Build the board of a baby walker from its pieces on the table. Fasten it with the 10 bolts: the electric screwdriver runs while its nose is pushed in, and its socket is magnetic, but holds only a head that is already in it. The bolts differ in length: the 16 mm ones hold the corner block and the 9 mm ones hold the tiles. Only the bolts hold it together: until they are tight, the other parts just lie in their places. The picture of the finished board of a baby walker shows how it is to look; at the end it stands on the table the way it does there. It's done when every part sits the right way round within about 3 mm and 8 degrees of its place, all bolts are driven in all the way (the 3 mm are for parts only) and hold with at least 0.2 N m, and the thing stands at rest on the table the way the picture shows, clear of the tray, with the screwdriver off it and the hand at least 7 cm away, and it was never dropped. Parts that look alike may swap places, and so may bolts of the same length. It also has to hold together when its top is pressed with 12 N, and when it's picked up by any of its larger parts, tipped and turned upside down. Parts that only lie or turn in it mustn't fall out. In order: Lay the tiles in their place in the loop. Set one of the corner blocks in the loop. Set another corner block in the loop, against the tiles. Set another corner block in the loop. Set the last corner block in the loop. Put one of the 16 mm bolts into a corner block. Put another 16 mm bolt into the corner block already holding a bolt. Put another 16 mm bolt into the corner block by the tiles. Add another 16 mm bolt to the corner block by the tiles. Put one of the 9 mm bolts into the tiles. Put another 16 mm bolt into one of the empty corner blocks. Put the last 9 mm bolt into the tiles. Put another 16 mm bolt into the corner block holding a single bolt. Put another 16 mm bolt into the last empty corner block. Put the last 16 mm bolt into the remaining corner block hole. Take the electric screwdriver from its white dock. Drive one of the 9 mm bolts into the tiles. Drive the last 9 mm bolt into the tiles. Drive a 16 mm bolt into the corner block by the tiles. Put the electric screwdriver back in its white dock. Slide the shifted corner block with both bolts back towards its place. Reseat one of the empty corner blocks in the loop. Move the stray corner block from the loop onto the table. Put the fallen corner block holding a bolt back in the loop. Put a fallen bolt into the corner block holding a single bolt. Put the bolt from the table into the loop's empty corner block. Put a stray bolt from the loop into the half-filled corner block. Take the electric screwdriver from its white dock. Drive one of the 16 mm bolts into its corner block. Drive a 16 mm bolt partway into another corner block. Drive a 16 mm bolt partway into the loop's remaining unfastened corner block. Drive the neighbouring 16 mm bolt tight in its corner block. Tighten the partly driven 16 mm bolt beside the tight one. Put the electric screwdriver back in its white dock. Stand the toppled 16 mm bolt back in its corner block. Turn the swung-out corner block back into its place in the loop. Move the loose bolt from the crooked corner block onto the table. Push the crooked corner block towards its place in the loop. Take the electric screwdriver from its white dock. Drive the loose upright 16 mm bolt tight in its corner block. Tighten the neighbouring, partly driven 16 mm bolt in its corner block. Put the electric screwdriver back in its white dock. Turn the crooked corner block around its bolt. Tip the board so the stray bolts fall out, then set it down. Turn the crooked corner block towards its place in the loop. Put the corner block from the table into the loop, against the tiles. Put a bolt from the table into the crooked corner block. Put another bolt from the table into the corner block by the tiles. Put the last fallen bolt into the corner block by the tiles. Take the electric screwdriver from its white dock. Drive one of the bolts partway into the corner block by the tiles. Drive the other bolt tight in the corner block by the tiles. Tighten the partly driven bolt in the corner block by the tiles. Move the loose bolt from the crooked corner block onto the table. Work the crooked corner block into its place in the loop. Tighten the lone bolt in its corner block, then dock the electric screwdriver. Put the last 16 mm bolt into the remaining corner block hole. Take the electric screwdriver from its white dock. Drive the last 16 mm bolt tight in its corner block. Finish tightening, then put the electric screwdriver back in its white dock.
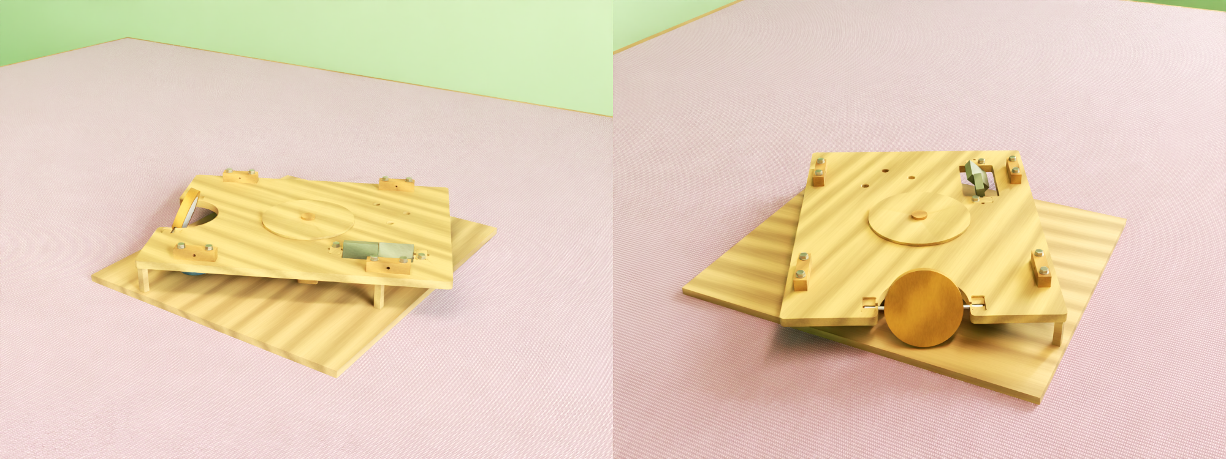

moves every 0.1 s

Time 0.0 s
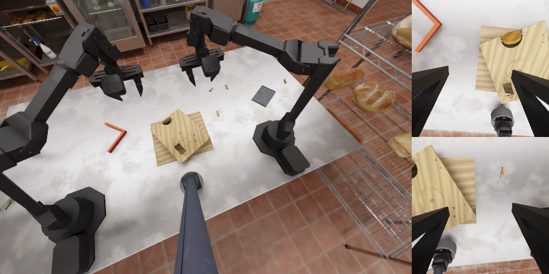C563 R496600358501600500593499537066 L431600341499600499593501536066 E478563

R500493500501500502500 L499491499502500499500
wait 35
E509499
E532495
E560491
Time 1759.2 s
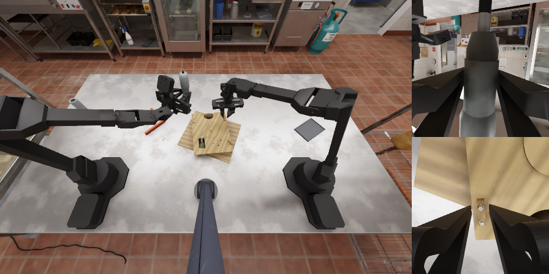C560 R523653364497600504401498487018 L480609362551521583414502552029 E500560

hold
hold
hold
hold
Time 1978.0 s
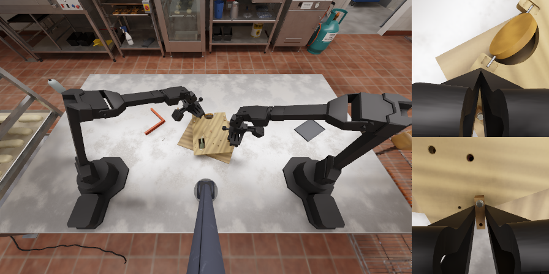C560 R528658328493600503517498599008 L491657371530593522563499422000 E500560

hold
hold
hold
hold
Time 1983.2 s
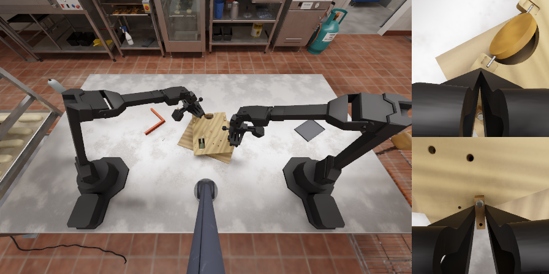C560 R528658328493600503517498599008 L491657371530593522563499422000 E500560

hold
hold
hold
hold
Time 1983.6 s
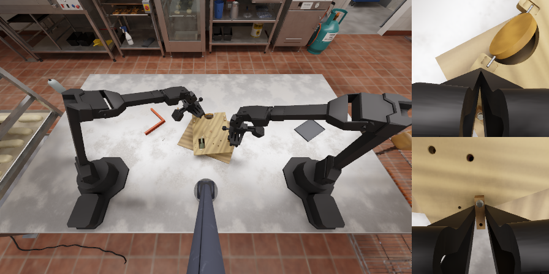C560 R528658328493600503517498599008 L491657371530593522563499422000 E500560

hold
hold
hold
hold
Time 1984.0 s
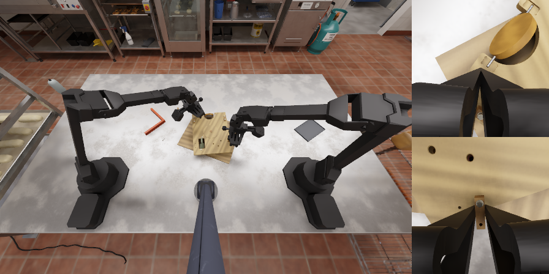C560 R528658328493600503517498599008 L491657371530593522563499422000 E500560

hold
hold
hold
hold
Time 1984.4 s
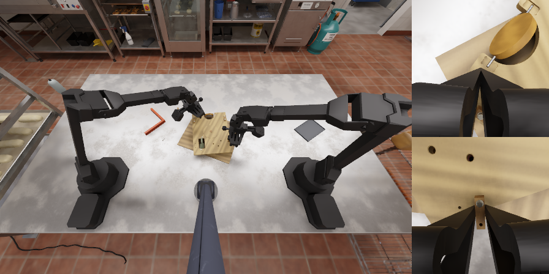C560 R528658328493600503517498599008 L491657371530593522563499422000 E500560

hold
hold
hold
R496490501501500503514
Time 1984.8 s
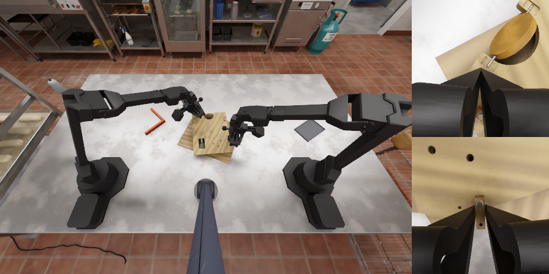C560 R528658328493600503517498599008 L491657371530593522563499422000 E500560

R496491501501500503509
R496492501
hold
hold
hold
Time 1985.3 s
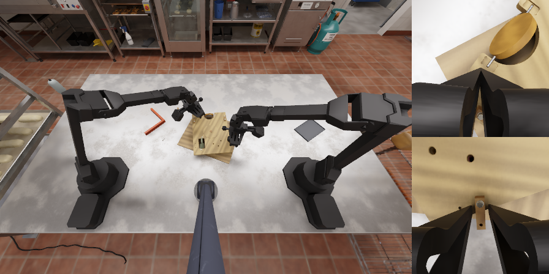C560 R528658328493600503517498598017 L491657371530593522563499422000 E500560

R496490502
R496483502502500503500
R495474502502501504500
R494469503502504504500
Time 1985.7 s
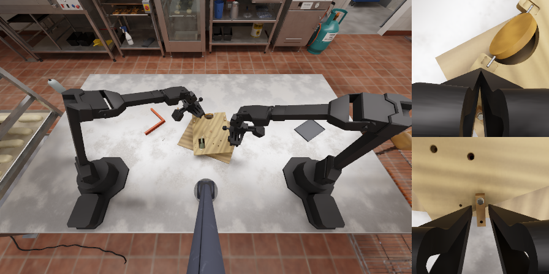C560 R529657328493600503518498598017 L491657371530593522563499422000 E500560

R493469504502508505500
R493475504502511504500
R493481503501513504500
R493488502501513503500
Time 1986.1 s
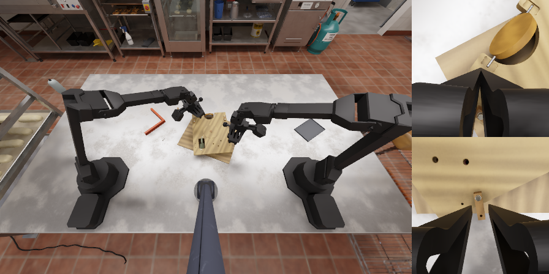C560 R528653329493600503531499595017 L491657371530593522563499422000 E500560

R493494501500513502500
R494495501500513502500
R494495502500514502500
R495495503500514502500
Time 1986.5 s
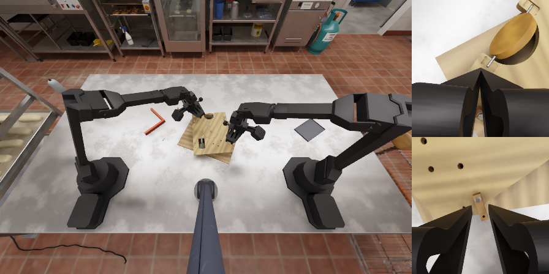C560 R528653329493600504546500589017 L491657371530593522563499422000 E500560

R495494503500513502500
R495494503500513502500
R495494503500513502500
R495493503500513502500
